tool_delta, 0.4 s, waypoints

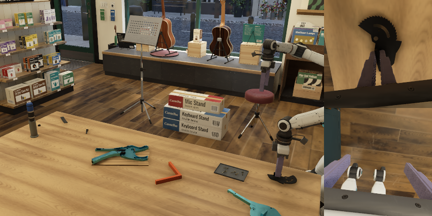R 637 593 1845, 0 100 0, 46 0 89, 128. L 564 840 1269, 0 100 0, -30 0 -96, 10. Base. Camera 868, 0 37 93, 100 -1 0

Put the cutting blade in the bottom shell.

R500501501500500502500 L480510492500501443490
